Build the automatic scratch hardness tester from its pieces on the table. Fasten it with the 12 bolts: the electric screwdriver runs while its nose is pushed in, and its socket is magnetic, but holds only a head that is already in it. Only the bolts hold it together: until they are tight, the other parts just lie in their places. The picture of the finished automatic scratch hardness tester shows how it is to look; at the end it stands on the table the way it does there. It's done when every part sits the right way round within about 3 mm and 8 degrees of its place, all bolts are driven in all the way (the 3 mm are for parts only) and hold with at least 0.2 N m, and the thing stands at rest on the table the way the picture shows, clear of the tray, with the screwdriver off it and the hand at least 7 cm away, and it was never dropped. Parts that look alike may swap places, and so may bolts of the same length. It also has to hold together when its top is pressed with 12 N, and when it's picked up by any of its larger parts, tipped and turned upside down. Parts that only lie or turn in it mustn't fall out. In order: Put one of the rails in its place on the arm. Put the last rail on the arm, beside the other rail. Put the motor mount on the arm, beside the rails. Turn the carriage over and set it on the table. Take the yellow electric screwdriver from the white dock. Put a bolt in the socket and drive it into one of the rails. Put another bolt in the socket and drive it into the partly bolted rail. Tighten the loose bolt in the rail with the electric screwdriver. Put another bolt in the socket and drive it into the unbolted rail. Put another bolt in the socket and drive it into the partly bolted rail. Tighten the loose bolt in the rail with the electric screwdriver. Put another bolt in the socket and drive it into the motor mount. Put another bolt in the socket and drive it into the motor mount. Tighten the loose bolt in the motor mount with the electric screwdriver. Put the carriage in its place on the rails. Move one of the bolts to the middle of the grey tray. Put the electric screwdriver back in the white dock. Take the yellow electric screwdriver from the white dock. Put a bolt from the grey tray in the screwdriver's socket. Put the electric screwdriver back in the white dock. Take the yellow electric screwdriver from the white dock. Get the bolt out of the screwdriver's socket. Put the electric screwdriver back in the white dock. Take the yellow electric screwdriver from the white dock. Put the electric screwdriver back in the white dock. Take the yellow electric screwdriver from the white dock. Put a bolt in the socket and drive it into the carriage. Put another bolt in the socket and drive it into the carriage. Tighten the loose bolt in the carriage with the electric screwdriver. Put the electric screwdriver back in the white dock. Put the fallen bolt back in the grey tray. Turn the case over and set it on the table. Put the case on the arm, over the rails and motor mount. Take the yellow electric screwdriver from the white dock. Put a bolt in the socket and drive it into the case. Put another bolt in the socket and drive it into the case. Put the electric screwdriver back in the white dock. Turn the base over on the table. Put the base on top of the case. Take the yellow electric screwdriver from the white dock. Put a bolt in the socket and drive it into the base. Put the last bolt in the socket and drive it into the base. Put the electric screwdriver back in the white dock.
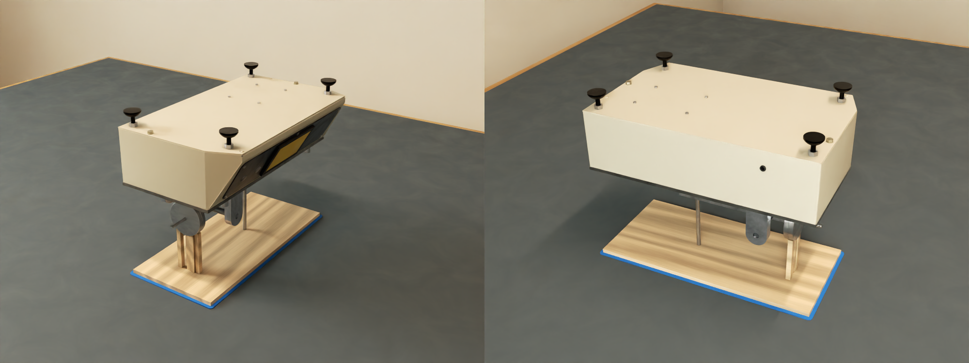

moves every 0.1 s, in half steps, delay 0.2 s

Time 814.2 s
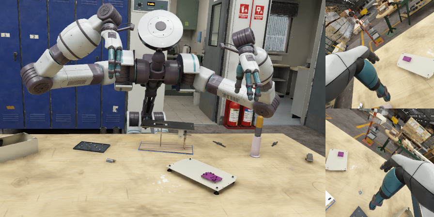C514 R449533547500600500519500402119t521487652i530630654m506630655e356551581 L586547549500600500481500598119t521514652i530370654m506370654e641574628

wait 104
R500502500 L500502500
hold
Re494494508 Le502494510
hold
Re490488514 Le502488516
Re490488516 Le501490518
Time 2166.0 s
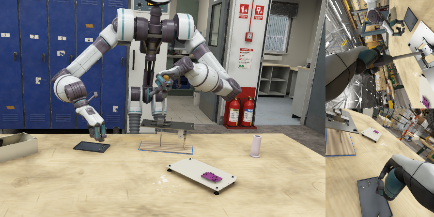C514 R429616565510599508567500426000t524546633i527571635m509555593e355568679 L507555576518540410596512525000t583381597i531457593m508458574e606569697

L500510502
L500508500500500500500
L500508500
L500506500500500500500
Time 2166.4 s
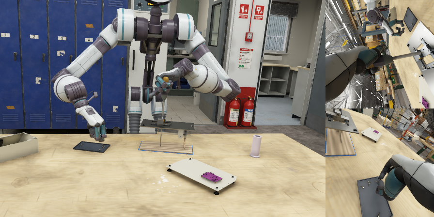C514 R429616565510599508567500426000t524546633i527571635m509555593e355568679 L507557576518540410596513525000t583381597i531457593m508458574e606570699

hold
hold
hold
hold
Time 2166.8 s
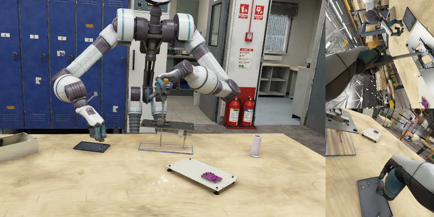C514 R429616565510599508567500426000t524546633i527571635m509555593e355568679 L507558576518539410596513525000t583381597i531457593m508458574e605571700

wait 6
L500500502
hold
L500502502
hold
hold
hold
hold
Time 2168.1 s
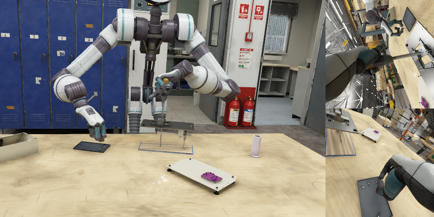C514 R429616565510599508567500426000t524546633i527571635m509555593e355568679 L507558576518539410596513525000t583381597i531457593m508458574e605571700

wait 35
L499498504
L501494506
L500494508
L500496508
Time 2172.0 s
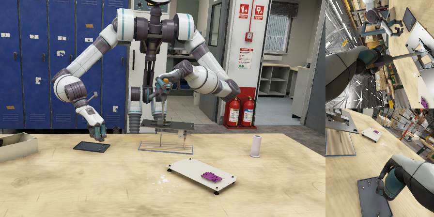C514 R429616565510599508567500426000t524546633i527571635m509555593e355568679 L507558576518540410596513525000t583381597i531457593m508458574e605571700

L501502506
hold
L502502502
L501500504500500500500
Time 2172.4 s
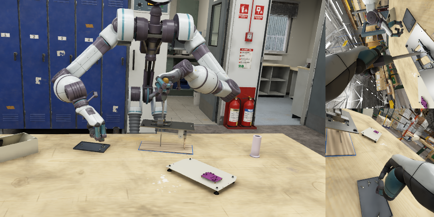C514 R429616565510599508567500426000t524546633i527571635m509555593e355568679 L507558578518539410596513525000t583381597i531457593m508458574e606571701

hold
R500500500 L498502498
L499502494
L502502500
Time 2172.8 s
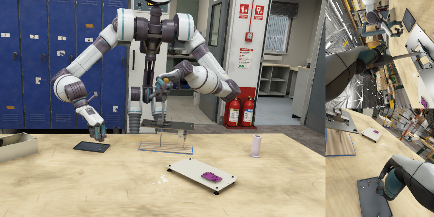C514 R429616565510599508567500426000t524546633i527571635m509555593e355568679 L508558578518539410596513525000t583381597i531457593m508458574e606571702

hold
L500500500
L498500498
L500500498
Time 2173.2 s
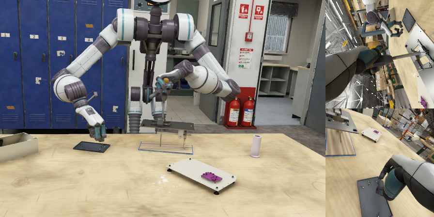C514 R429616565510599508567500426000t524546633i527571635m509555593e355568679 L508558578518539410596513525000t583381597i531457592m508458574e606571702

L502502500
L500502502
L498502502
L499502496
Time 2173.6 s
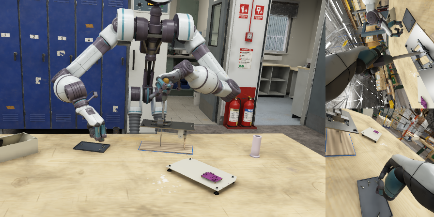C514 R429616565510599508567500426000t524546633i527571635m509555593e355568679 L508558578518539410596513525000t583381597i531457592m508458574e606571701

L501502496
L502502502
hold
hold
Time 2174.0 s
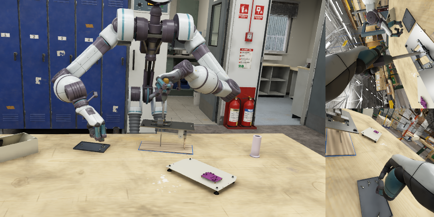C514 R429616565510599508567500426000t524546633i527571635m509555593e355568679 L508558578518540410596513525000t583381597i531457592m508458574e606571701

L500502498
hold
L500504500
hold
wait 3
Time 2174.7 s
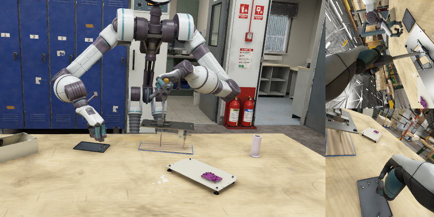C514 R429616565510599508567500426000t524546633i527571635m509555593e355568679 L508558578518540410596513525000t583381597i531457592m508458574e606571702

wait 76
L498502500
L498498500
hold
L500496500
hold
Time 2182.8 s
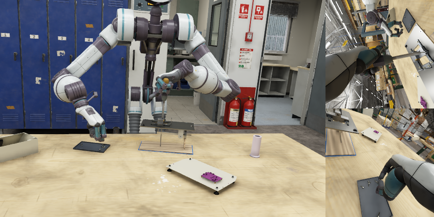C514 R429616565510599508567500426000t524546633i527571635m509555593e355568679 L508558578518540410596513525000t583381597i531457592m508458574e606571701

L500498500
L500500502
L499500504
hold
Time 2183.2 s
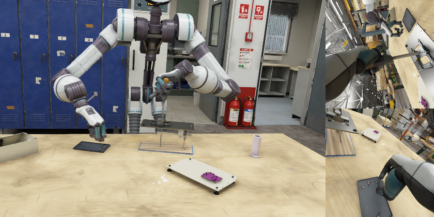C514 R429616565510599508567500426000t524546633i527571635m509555593e355568679 L508558578518539410596513525000t583381597i531457592m508458574e606571701

L498500498
L499502496
L502500500
L501500504
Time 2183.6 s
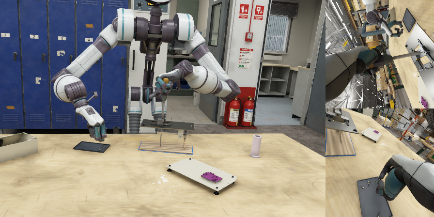C514 R429616565510599508567500426000t524546633i527571635m509555593e355567679 L507558578518539410596513525000t583381597i531457592m508458574e606571702

L498500502
L496500499
L500500498
L504500501
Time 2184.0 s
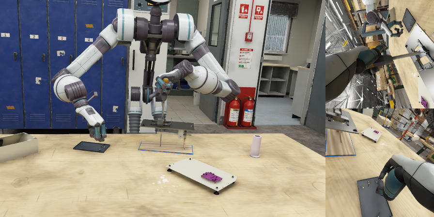C514 R429616565510599508567500426000t524546633i527571635m509555593e355568679 L507558578518539410596513525000t583381597i531457592m508458574e606571702

L502500502500500500500
L498500502
L499500496
L503500496
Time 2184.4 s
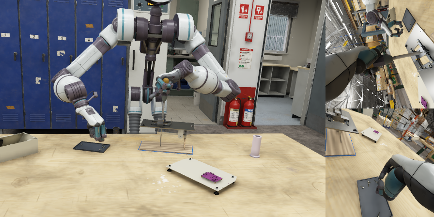C514 R429616565510599508567500426000t524546633i527571635m509555593e355568679 L508558578518539410596513525000t583381597i531456592m508458574e606571702

L502500502
hold
L500500502
L498502498
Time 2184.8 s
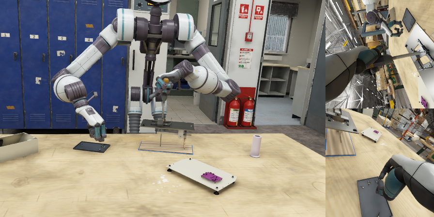C514 R429616565510599508567500426000t524546633i527571635m509555593e355568679 L508558578518539410596513525000t583381597i531456592m508458574e606571702

hold
L500502498
hold
hold
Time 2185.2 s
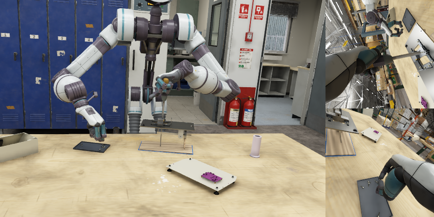C514 R429616565510599508567500426000t524546633i527571635m509555593e355567679 L507558578518539410596513525000t583381597i531457592m508458574e606571701

hold
hold
hold
L500502500
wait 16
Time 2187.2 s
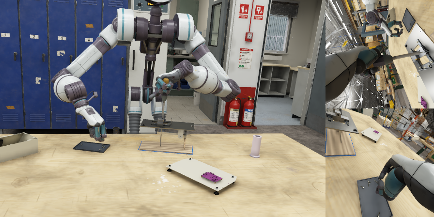C514 R429616565510599508567500426000t524546633i527571635m509555593e355568679 L508558578518539410596513525000t583381597i531456592m508458574e606571701

hold
hold
hold
hold
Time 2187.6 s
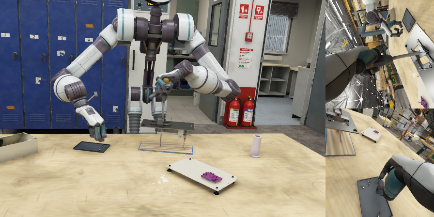C514 R429616565510599508567500426000t524546633i527571635m509555593e355568679 L508558578518539410596513525000t583381597i531456592m507458574e606571701

hold
hold
hold
hold
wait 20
